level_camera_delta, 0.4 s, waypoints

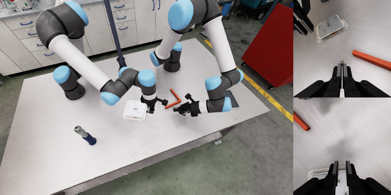R 9 713 414, 9 100 -4, -28 -1 -96, 14. L 169 753 436, -81 54 23, 45 33 83, 2. Camera 829, -3 81 58, 100 4 0

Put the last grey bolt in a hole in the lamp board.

R500500500 L426501469540480503498
